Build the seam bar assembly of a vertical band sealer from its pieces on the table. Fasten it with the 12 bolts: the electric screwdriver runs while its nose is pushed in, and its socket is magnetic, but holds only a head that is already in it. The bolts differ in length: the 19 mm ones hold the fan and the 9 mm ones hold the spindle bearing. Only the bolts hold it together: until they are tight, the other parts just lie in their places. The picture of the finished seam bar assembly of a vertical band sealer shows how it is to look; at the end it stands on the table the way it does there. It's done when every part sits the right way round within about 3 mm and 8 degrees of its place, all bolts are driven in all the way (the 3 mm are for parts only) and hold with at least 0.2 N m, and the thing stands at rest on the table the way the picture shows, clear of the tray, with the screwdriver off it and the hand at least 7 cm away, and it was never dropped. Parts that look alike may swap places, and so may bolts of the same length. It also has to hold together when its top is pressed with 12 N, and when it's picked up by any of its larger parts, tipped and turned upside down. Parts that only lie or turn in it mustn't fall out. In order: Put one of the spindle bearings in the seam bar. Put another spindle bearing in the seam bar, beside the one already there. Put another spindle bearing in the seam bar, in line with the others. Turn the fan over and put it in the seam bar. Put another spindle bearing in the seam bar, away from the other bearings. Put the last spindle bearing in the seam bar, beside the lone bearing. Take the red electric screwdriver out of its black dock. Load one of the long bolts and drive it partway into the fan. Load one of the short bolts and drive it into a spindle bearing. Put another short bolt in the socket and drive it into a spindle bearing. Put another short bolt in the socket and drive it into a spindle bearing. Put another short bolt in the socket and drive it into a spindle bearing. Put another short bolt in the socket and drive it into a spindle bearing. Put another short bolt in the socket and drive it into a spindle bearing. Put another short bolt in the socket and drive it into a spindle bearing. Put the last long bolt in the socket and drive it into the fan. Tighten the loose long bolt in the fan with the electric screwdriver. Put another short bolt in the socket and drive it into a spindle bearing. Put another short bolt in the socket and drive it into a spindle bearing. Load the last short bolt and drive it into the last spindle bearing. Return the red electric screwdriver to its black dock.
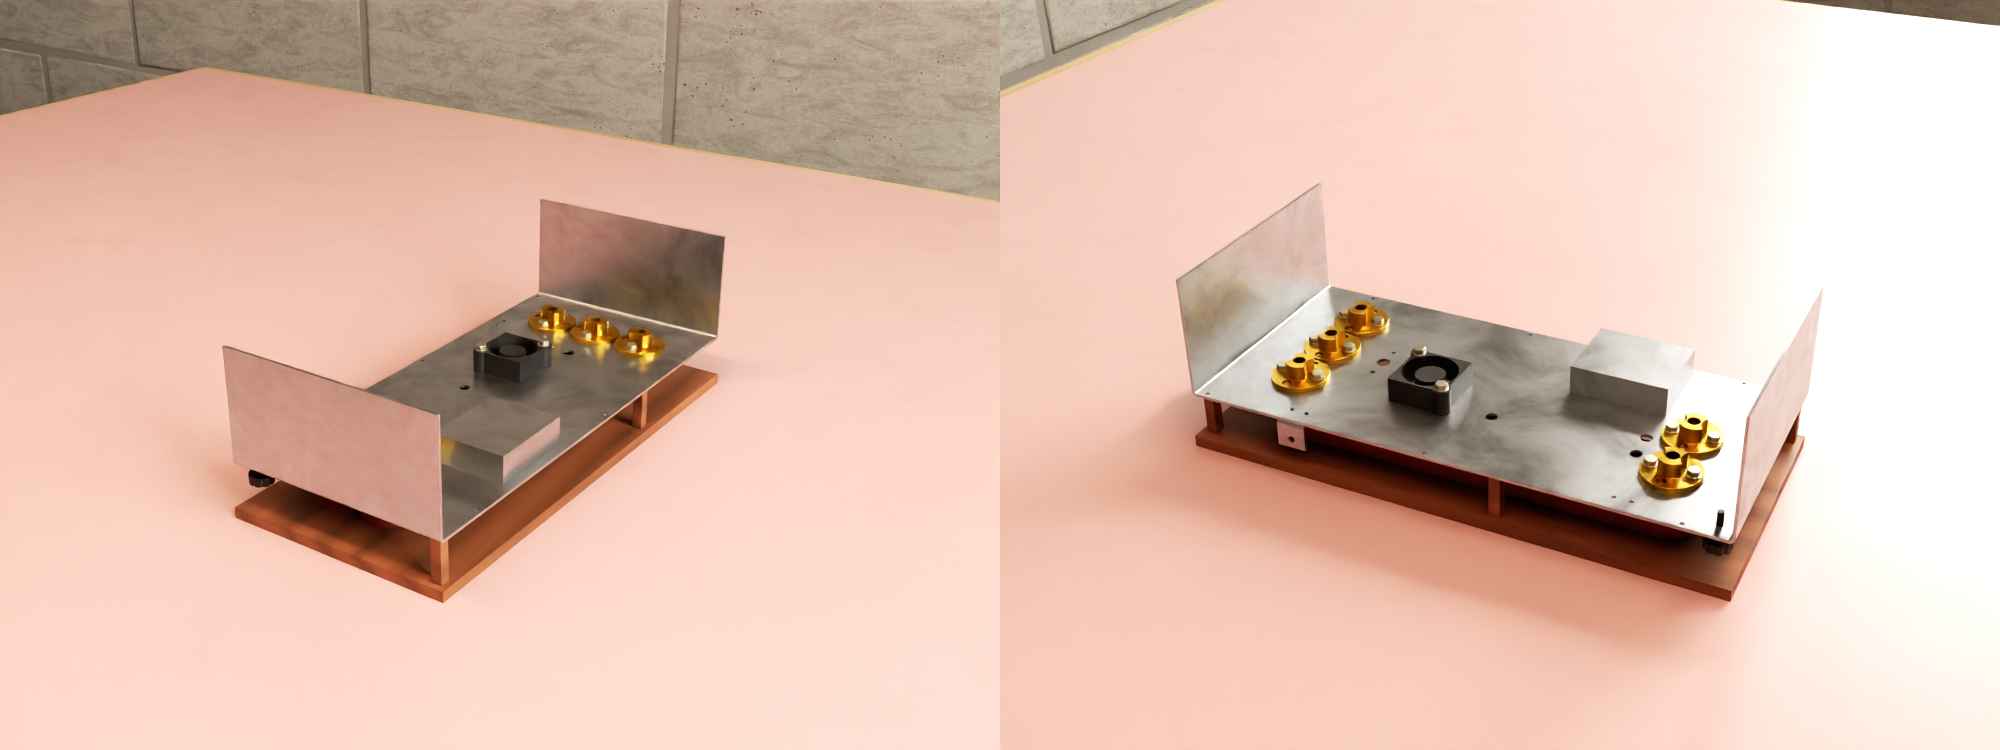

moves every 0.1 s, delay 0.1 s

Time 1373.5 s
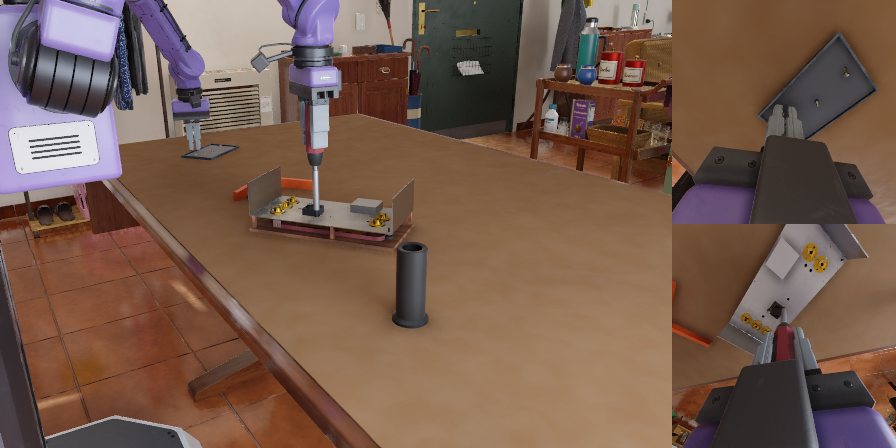C521 R490562501500600500545500411028e442456455 L402597650500600503598499520007e376479600

hold
R500505500
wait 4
R501506500
hold
hold
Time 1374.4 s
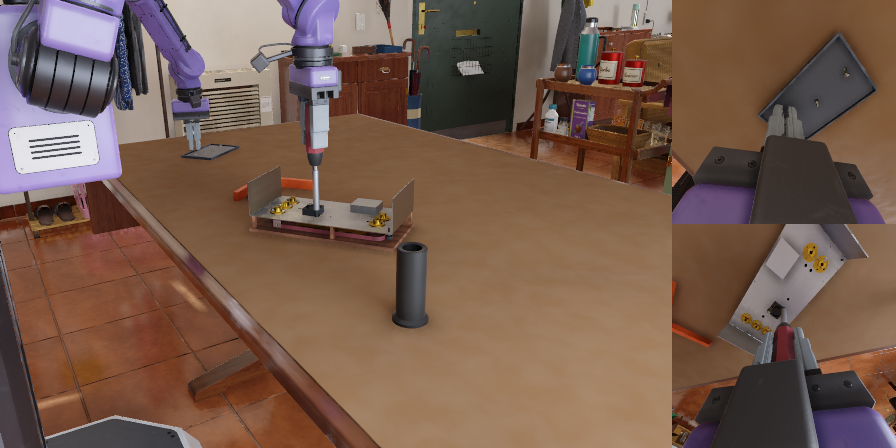C521 R491562501500600500545500411028e443456455 L401597650500600503598499520007e376479600

hold
R500505500
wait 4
Re497501507
hold
hold
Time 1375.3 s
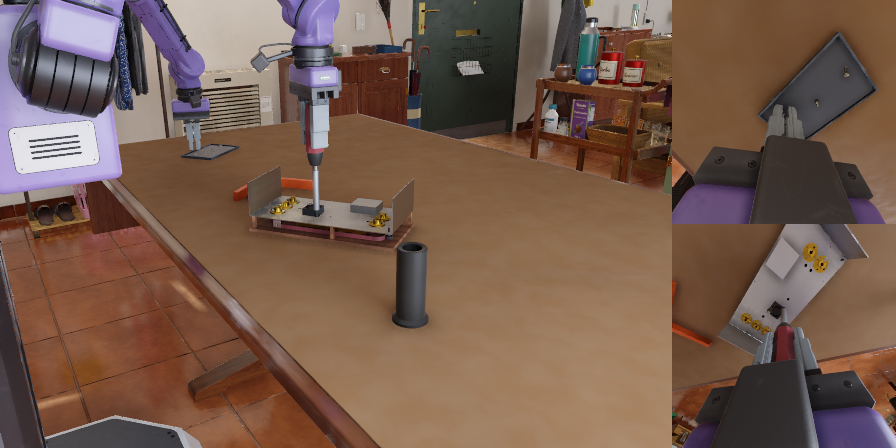C521 R490562501500600500545500411028e441456456 L402597650500600503598499520007e376479600

hold
hold
R501504500
R501502499
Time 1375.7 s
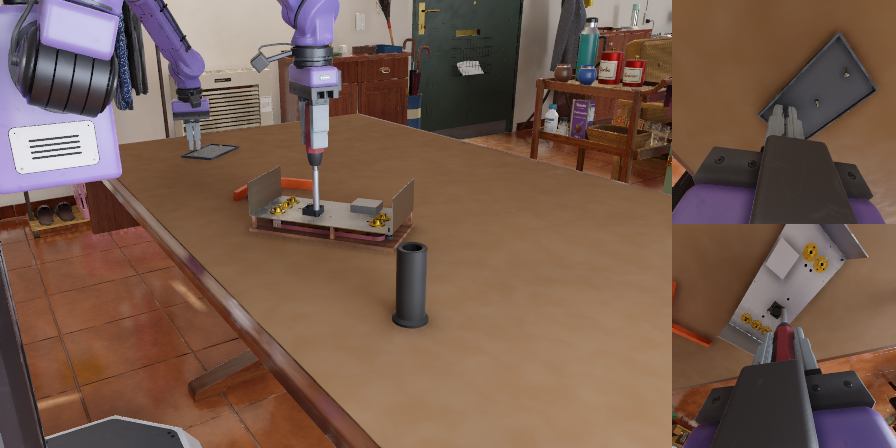C521 R490562502500600500545500411028e441456457 L402597650500600503598499520007e376479600

R501499499
R501497499
R501494500
R501492500
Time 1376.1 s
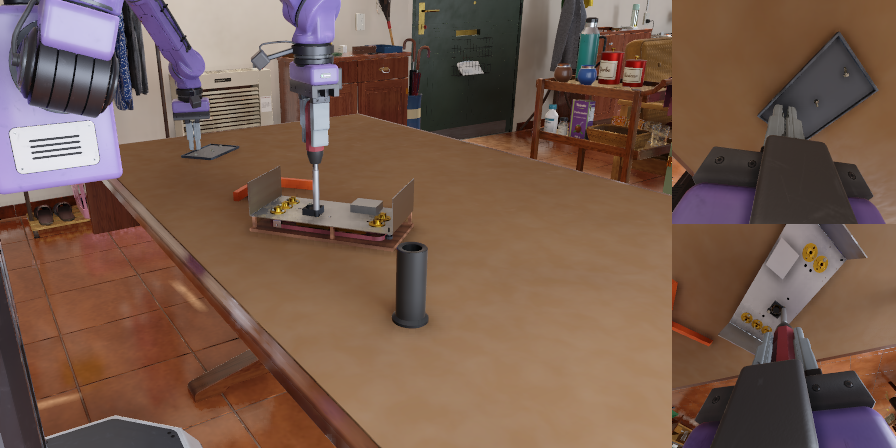C521 R491561501499600500545501411028e441456456 L402597650500600503598499520007e376479600

R501489500
R500487500
R499491499
hold
